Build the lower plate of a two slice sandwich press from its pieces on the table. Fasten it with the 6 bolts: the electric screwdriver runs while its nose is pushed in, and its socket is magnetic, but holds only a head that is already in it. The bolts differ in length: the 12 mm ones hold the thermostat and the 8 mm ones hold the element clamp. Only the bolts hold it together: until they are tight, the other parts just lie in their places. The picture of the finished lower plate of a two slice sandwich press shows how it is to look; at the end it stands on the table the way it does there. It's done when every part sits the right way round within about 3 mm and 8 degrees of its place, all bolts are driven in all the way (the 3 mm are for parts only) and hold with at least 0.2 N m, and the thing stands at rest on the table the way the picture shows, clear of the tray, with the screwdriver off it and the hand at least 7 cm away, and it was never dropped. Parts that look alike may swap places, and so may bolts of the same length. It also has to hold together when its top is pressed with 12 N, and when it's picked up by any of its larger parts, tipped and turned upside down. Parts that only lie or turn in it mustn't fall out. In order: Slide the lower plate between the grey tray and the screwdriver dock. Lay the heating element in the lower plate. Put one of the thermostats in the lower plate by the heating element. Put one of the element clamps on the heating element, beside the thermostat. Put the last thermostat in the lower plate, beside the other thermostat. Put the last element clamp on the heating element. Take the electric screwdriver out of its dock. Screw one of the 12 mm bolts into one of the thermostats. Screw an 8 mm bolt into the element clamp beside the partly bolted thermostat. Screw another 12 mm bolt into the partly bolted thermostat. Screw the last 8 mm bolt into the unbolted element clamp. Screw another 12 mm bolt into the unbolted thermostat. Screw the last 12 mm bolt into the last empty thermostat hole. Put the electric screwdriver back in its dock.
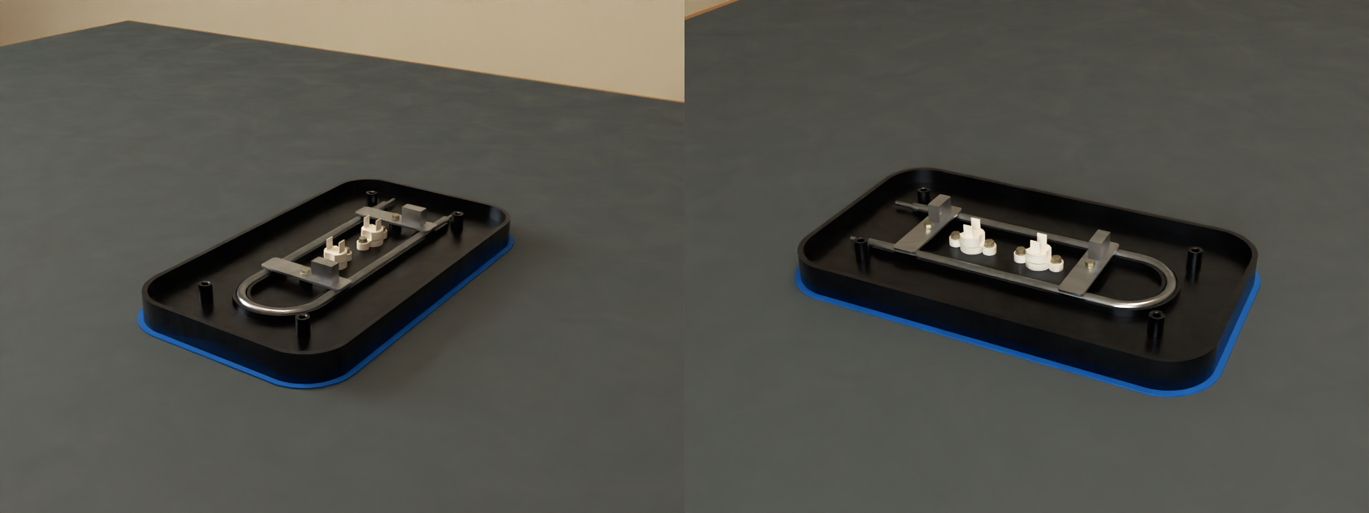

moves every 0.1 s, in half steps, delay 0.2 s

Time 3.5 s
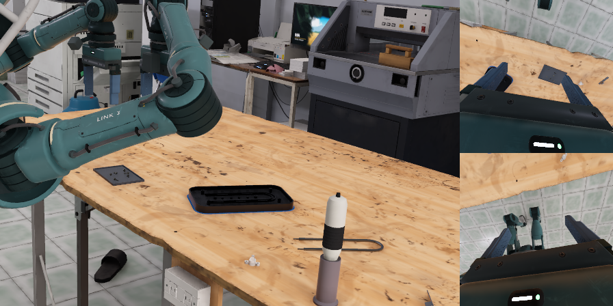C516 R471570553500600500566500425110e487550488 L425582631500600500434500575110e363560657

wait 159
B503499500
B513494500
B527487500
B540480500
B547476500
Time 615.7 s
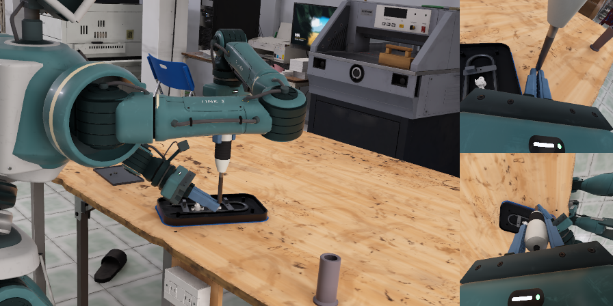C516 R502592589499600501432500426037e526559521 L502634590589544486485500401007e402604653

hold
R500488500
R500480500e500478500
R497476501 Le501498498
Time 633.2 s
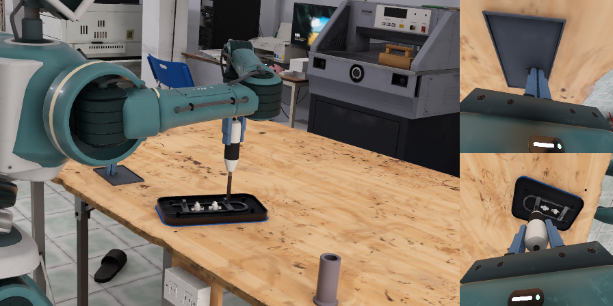C516 R509601619499600501432500426037e517556545 L422647678489596525409500459002e354595661

hold
hold
hold
hold
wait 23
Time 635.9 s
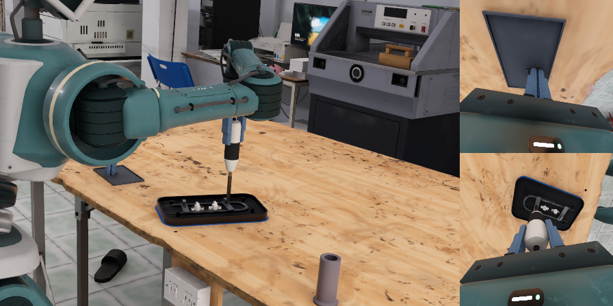C516 R509601619499600501432500426037e517556545 L422647678489596525409500459002e354595661

hold
hold
hold
hold
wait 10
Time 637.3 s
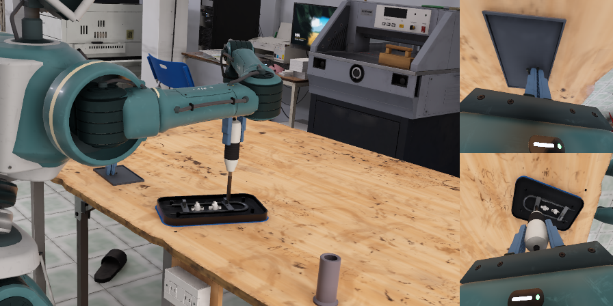C516 R509601619499600501432500426037e517556545 L422647678489596525409500459002e354595661

hold
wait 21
R500500500
R499504497
R499506497
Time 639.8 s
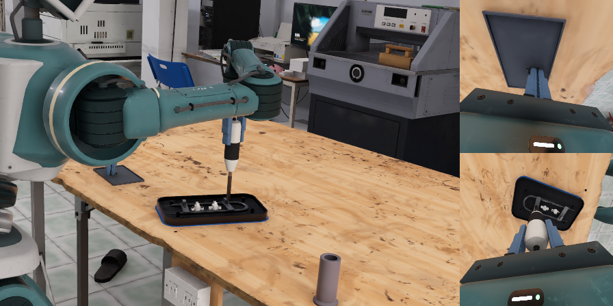C516 R509601619499600501432500426037e517556545 L422647678489596525409500459002e354595661

R499506497
R500504500
R500504500
R499502502
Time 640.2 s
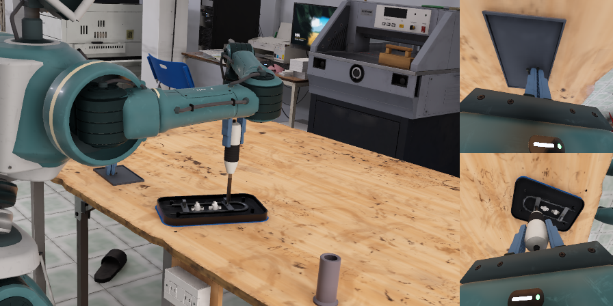C516 R509603619499600501432500426037e518557545 L422647678489596525409500459002e354595661

R497504501
R498504499
R498504499
R500498500
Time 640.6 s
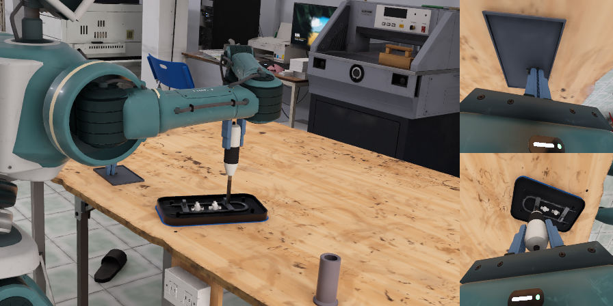C516 R508604619499600500432500427037e518558545 L422647678489596525409500459002e354595661

hold
hold
hold
hold
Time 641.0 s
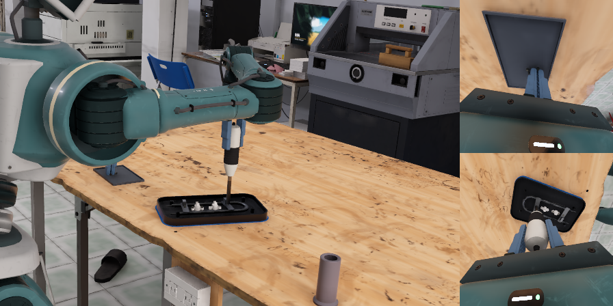C516 R508604619499600501432500426037e518558545 L422647678489596525409500459002e353595661

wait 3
R499498502
R499500502
hold
R498500499
hold
R499500497
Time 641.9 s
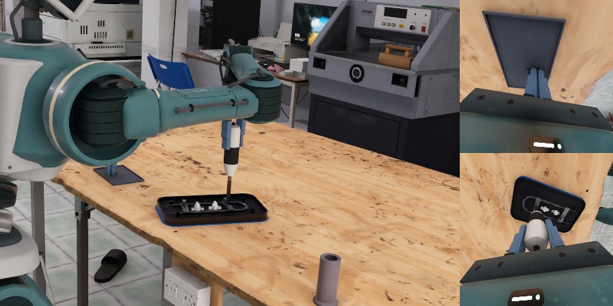C516 R508604619499600500432500426037e517558545 L422647678489596525409500459002e354595661

R502500497
hold
R503500499
R503500502
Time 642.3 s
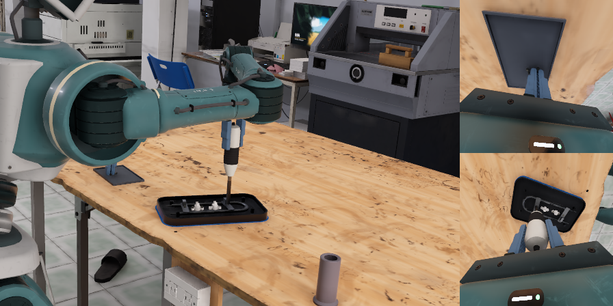C516 R508604619499600501432500426037e518558544 L422647678489596525409500459002e353595661

R502500504
hold
R498500503
R497500501
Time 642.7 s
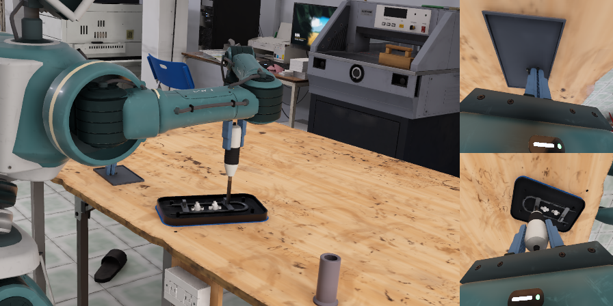C516 R509604619498600500432499426037e518558545 L422647678489596525409500459002e353595661

R498500499
hold
hold
R500500500
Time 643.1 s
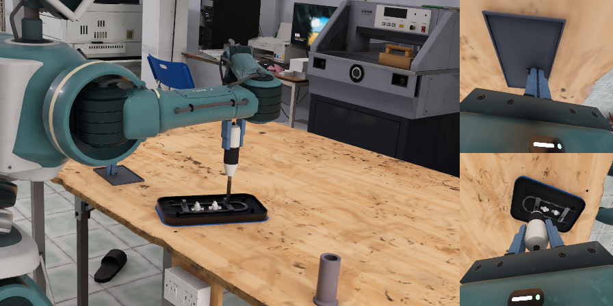C516 R508604619499600500432500426037e517558545 L422647678489596525409500459002e354595661

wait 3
R500504500
R500506500
R500508500
hold
R500506500
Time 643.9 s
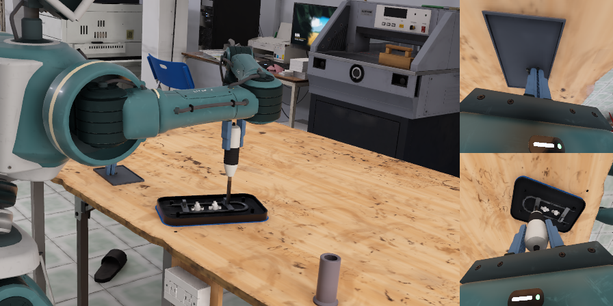C516 R508604619499600501432500426037e518558545 L422647678489596525409500459002e354595661

R500508500
hold
hold
R500508500
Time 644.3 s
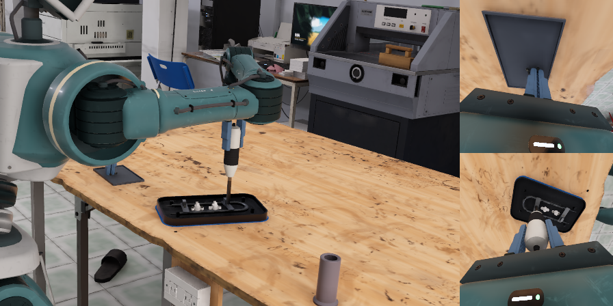C516 R508605619499600501432500426037e518558545 L422647678489596525409500459002e353595661

hold
R500508500
R500508500
hold
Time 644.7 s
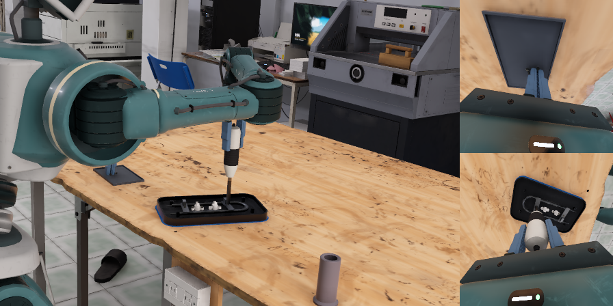C516 R508605619499600501432500426037e518558545 L422647678489596525409500459002e353595661

R500508500
R500510500
hold
R500508500
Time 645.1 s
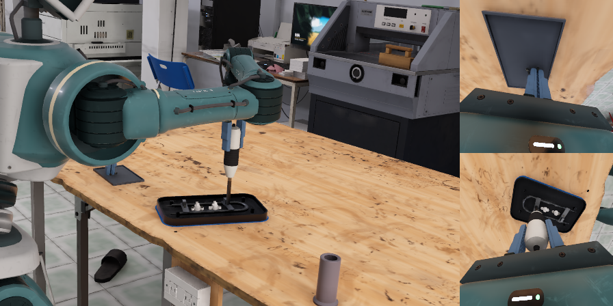C516 R508605619499600501432500426037e518558545 L422647678489596525409500459002e353595661

hold
R500508500
hold
hold
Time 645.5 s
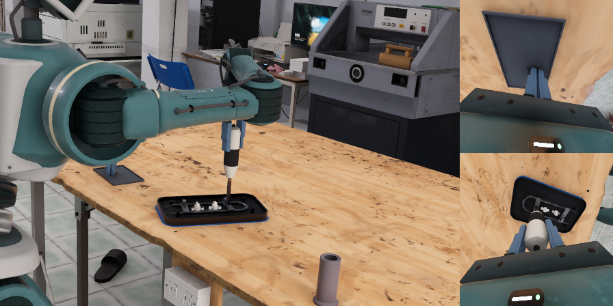C516 R508605619499600501432500426037e518559545 L422647678489596525409500459002e354595661

R500510500
hold
hold
hold
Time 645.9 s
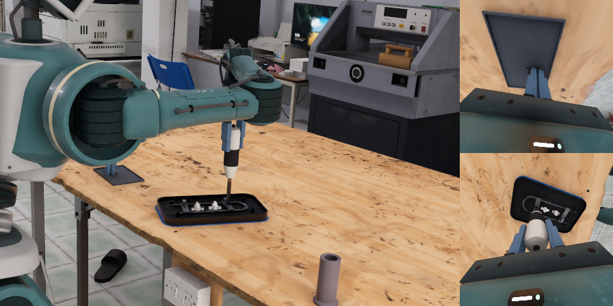C516 R508606619499600501432500426037e518559545 L422647678489596525409500459002e354595661

hold
hold
hold
hold
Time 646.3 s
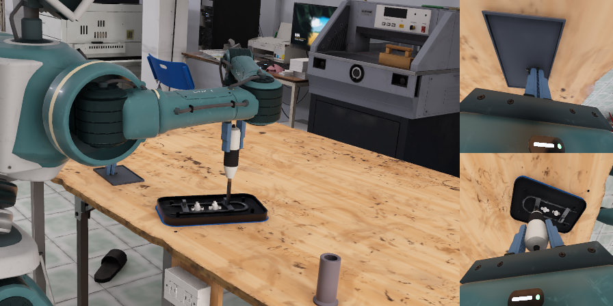C516 R508606619499600501432500426037e518559545 L422647678489596525409500459002e354595661

R500510500
hold
hold
hold
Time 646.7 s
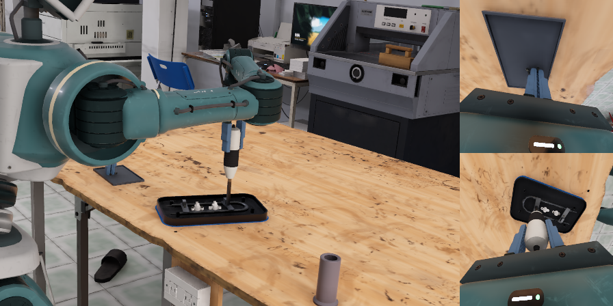C516 R508606619499600501432500426037e518559545 L422647678489596525409500459002e354595661

hold
hold
hold
hold
